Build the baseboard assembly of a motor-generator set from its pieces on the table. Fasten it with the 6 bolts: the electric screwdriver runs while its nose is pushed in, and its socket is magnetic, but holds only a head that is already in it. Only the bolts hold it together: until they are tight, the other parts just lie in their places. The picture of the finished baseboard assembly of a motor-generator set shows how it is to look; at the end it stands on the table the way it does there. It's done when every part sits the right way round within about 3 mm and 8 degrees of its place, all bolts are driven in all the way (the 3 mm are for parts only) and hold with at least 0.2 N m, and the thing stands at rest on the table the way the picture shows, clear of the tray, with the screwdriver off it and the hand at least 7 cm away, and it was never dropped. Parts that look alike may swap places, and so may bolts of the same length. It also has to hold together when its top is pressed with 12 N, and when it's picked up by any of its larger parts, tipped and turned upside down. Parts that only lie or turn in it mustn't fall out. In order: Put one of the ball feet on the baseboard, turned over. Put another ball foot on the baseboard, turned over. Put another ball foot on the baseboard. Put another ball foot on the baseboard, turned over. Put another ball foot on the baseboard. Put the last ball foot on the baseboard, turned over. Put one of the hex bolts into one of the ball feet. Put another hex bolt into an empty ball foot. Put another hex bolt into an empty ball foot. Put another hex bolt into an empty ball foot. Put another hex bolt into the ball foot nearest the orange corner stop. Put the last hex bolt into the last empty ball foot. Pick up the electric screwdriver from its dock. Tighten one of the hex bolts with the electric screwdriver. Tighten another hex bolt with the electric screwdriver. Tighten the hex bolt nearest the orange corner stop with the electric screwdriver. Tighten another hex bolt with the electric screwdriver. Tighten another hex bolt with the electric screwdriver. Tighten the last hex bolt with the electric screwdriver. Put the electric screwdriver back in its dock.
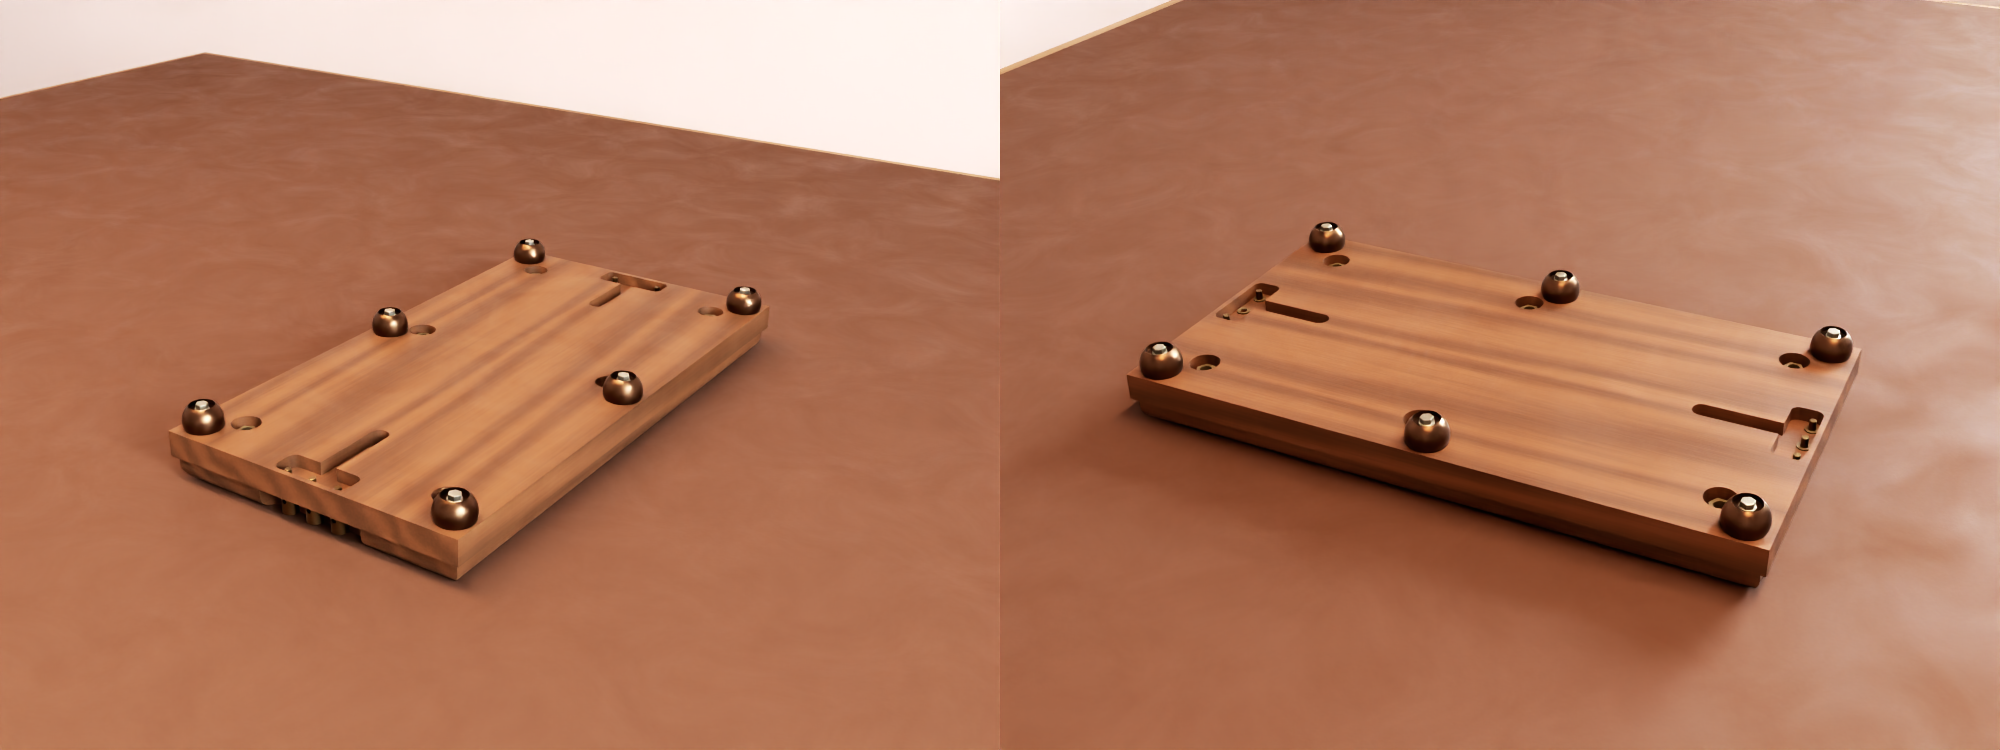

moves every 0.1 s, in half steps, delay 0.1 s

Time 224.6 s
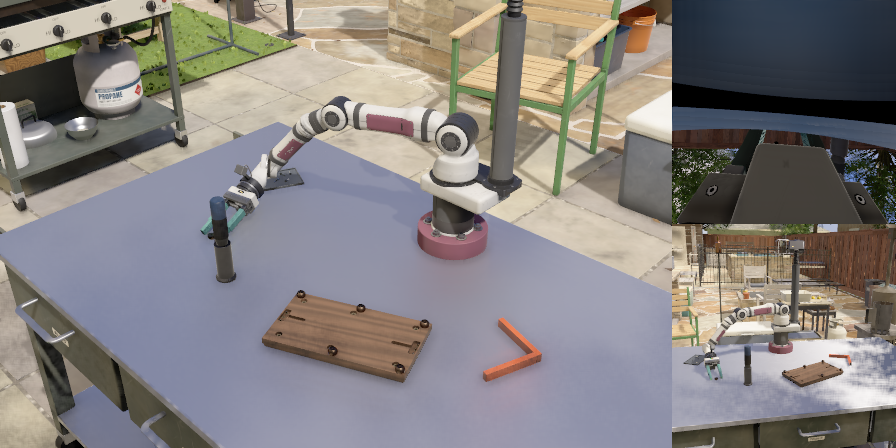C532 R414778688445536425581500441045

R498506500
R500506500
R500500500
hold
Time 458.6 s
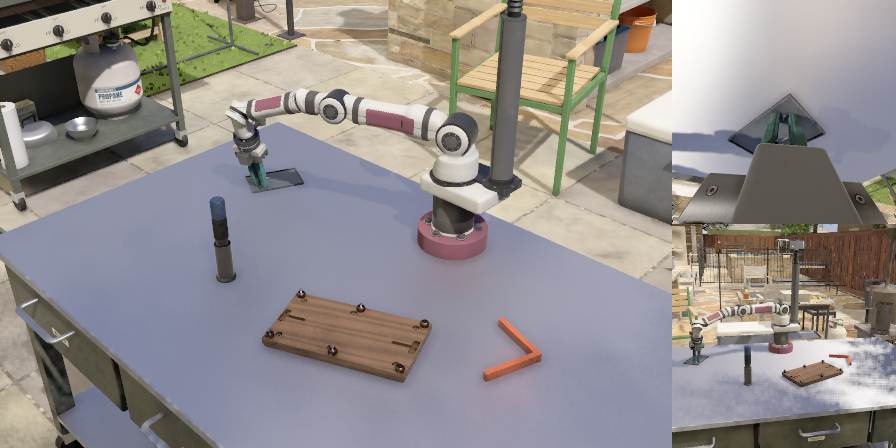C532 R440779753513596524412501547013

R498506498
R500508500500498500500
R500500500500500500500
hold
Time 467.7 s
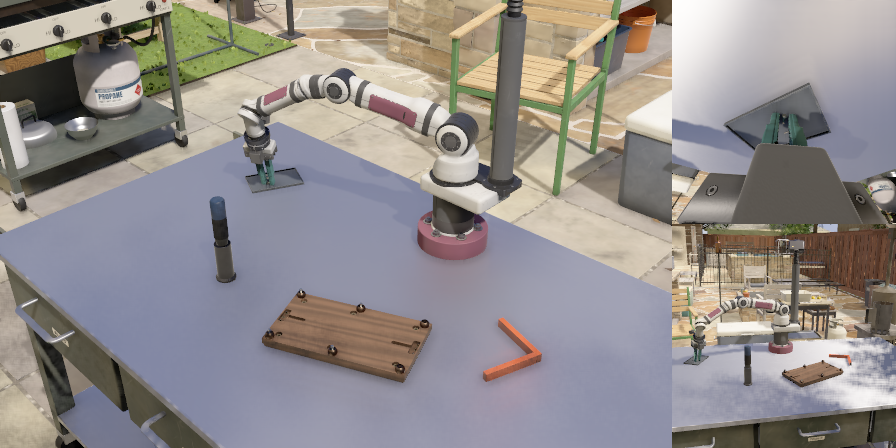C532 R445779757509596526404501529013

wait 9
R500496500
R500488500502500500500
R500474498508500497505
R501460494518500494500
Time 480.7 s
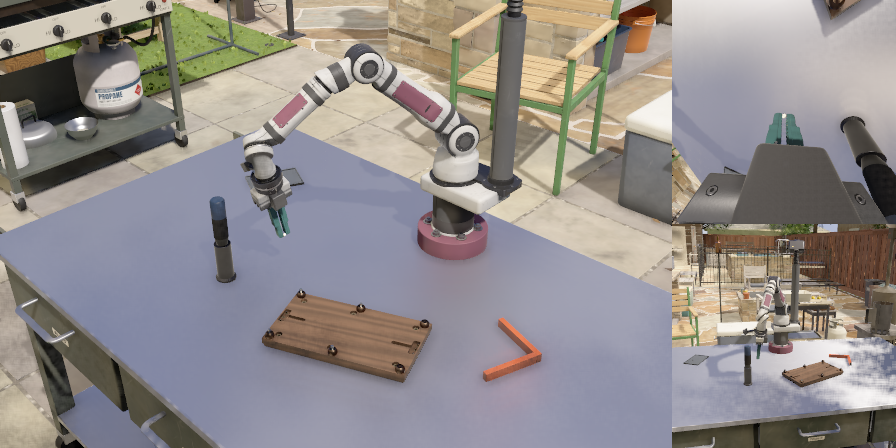C532 R466757649515597517419522446006

R559494406477478486500
R561494408477478486500
R568498411477478486500
R576502414476478484500
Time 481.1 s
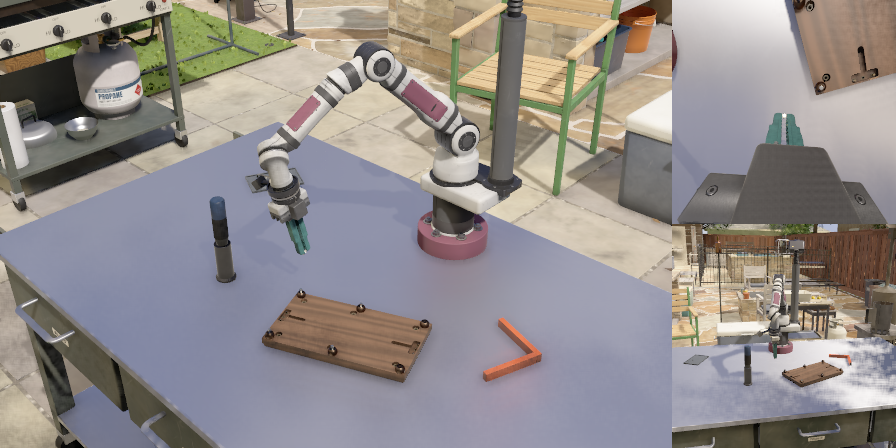C532 R479756629522598505432519430006

R580504418476478484500
R585504421476480484500
R587504425478480482500
R587506427478480482500
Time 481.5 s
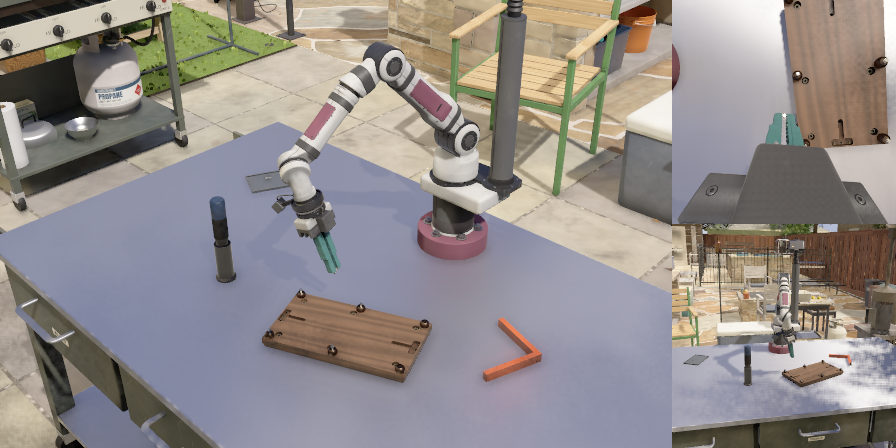C532 R497757612532594494446513417006

R590510431480480482500
R594510437480480482500
R597510442480482482500
R598512450482484482500
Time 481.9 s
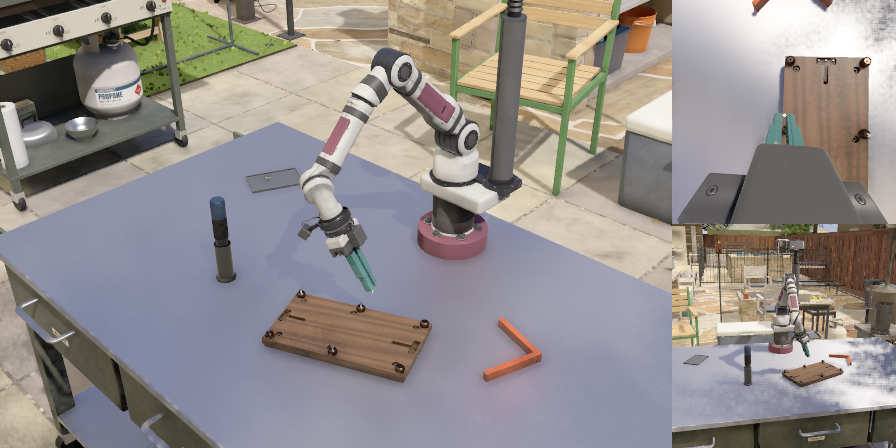C532 R517759599545588487460507409006

R592516455484484483500
R582522460486486483500
R564524472489490487500
R544524482491494491500
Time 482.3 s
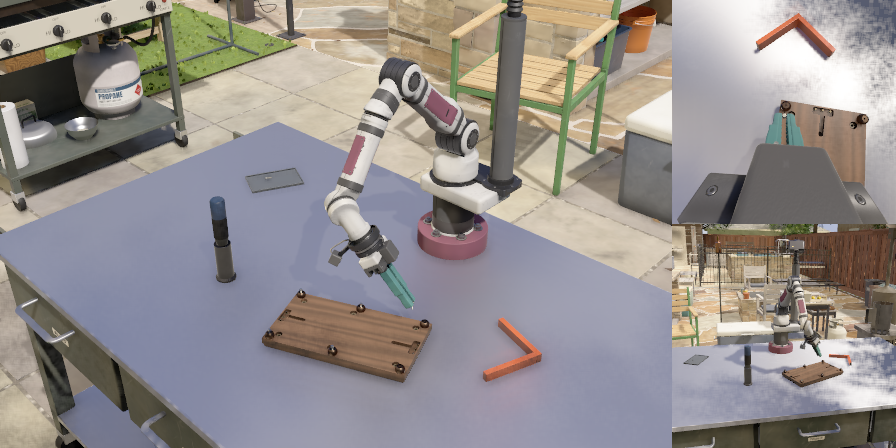C532 R534763590556582485471502404006

R525520490
R508514497498498498500
R500508500
hold
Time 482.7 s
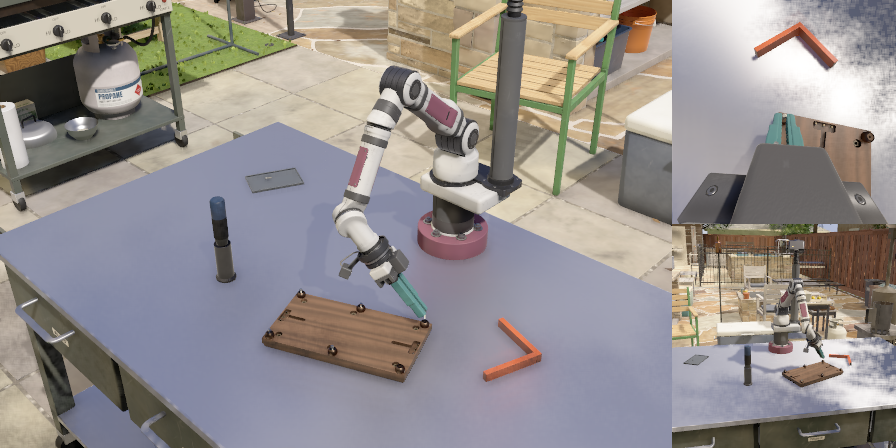C532 R538766589558580484472500404006

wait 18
R502502500
R502508500
R502510500498500500500
hold
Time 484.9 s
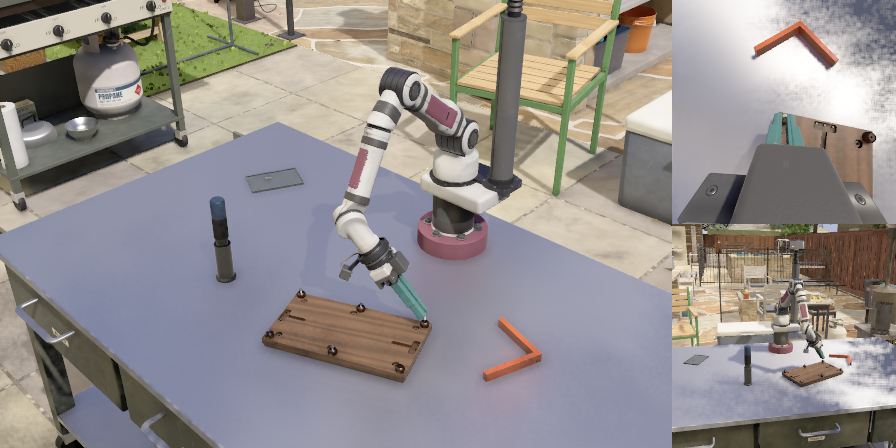C532 R538767589558580484473500404006

hold
R500500500
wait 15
R500500500502500498500
R498500500504500496500
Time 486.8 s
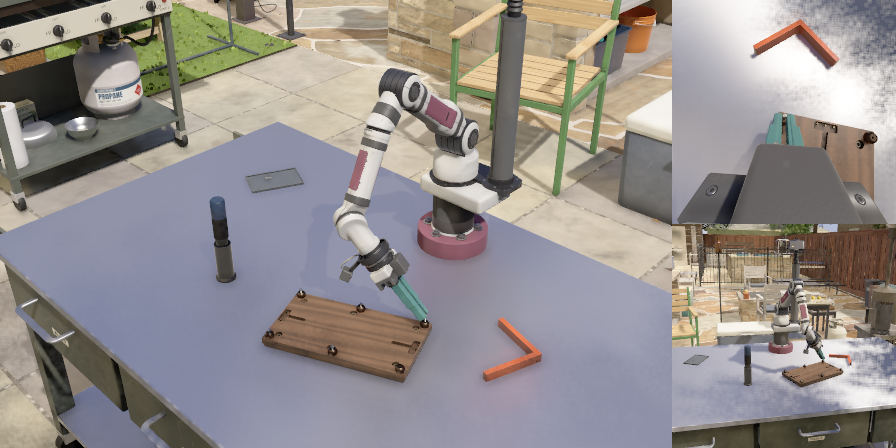C532 R538768589558580484473500404006

hold
hold
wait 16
R500502500
R500504498
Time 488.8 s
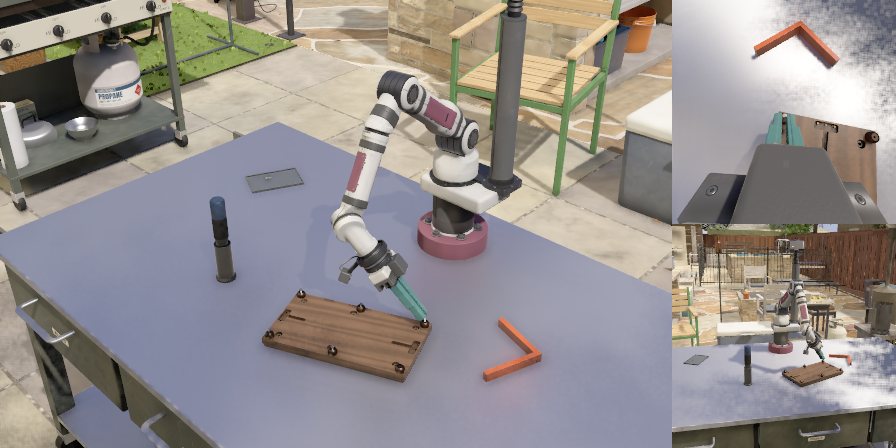C532 R538768589559579484472502404006

R500504498
R500502500
R500504502
R500504500
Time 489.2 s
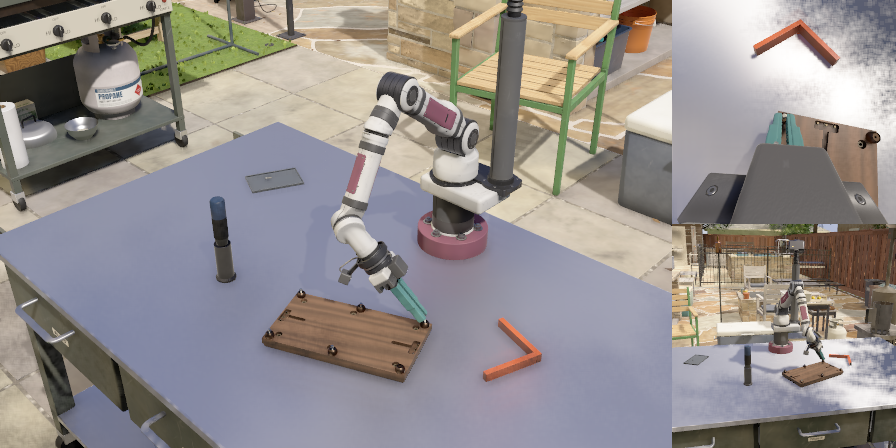C532 R538769589559579484472501404006

R500506500
R500510500
R500508500
hold
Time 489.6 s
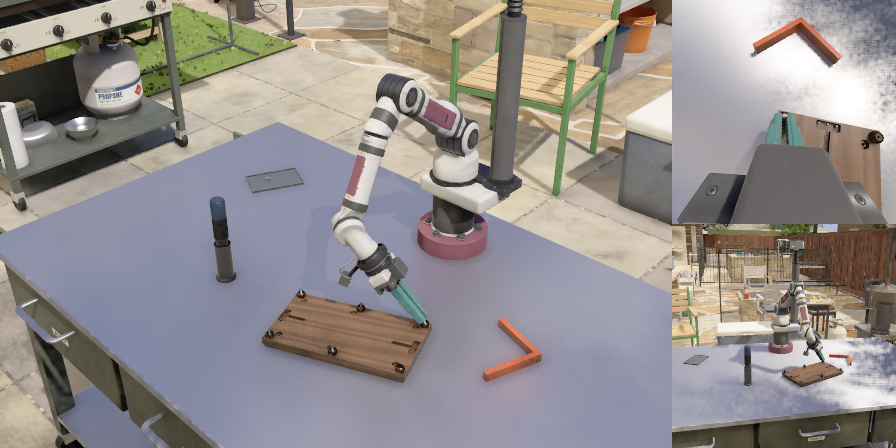C532 R538770589559579484473502404006

R500502500
hold
hold
hold
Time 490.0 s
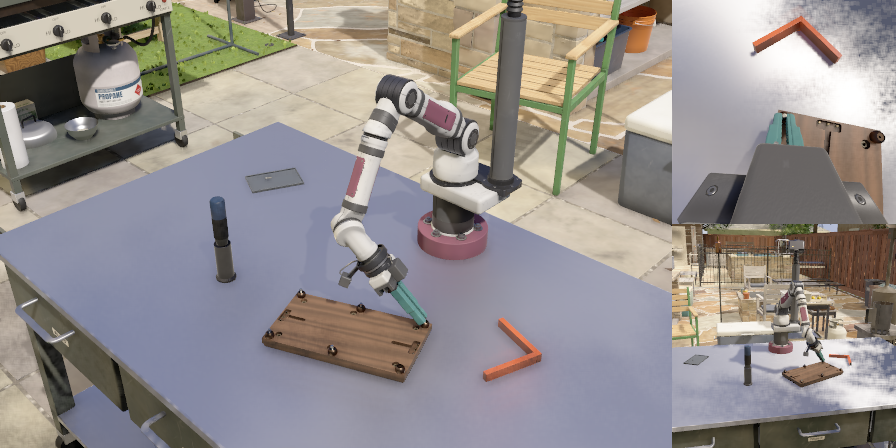C532 R538770589559579484472501404006

hold
hold
hold
hold
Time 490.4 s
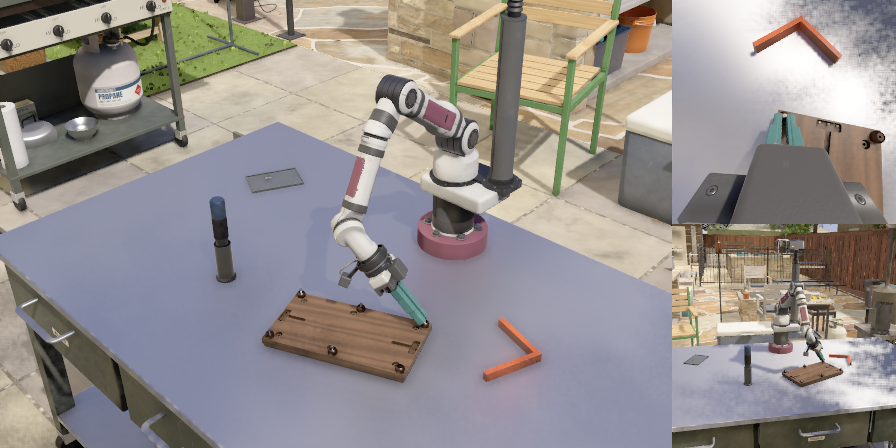C532 R538770589559579484472501404006

hold
hold
hold
hold
hold
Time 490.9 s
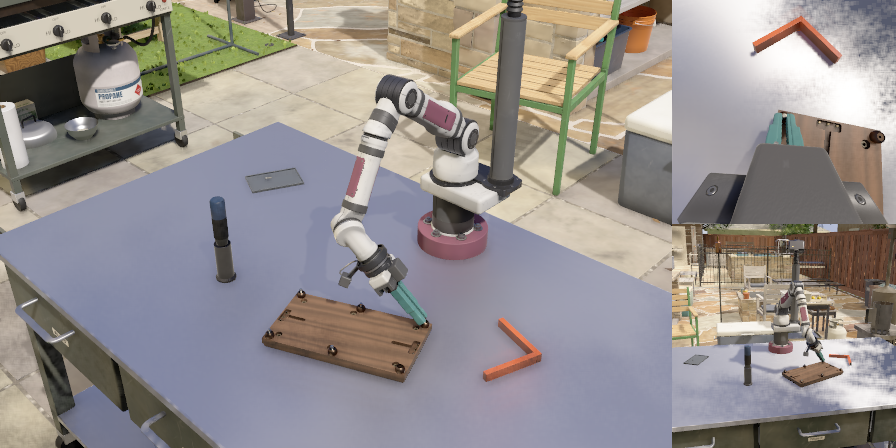C532 R538770589559579484472501404006

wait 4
R500500502
R500500502498500500500
hold
hold
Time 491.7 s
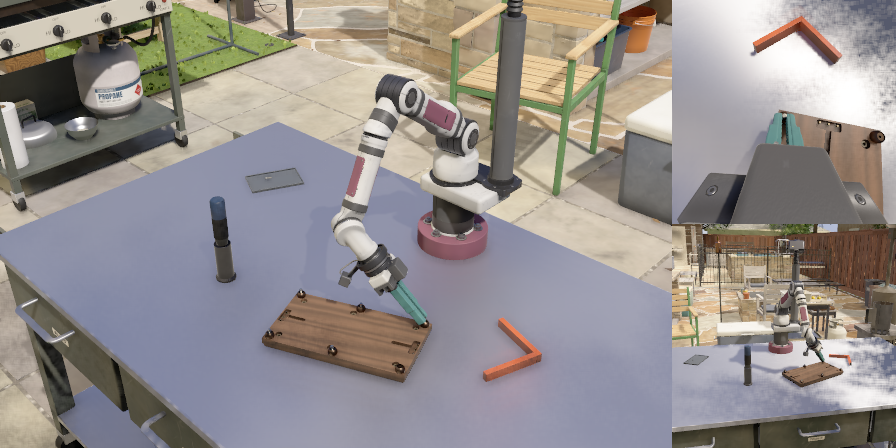C532 R538770589559579483472501404006

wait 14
R500500500500500500516
hold
hold
hold
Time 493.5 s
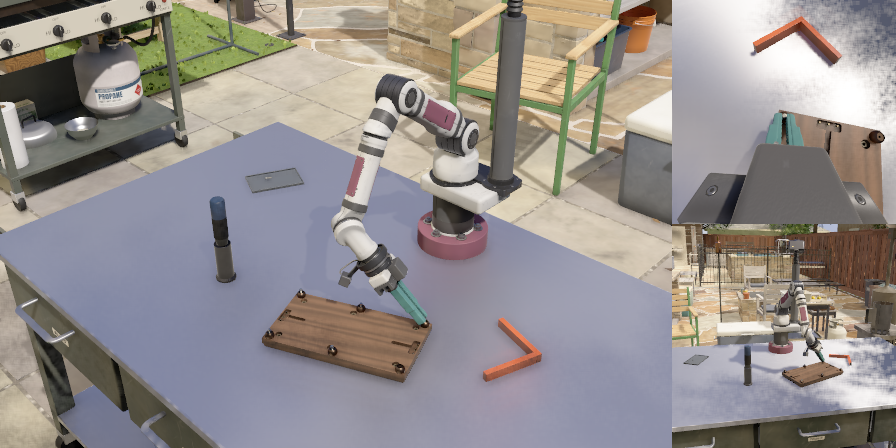C532 R538770589559579484472501404016

hold
hold
hold
hold
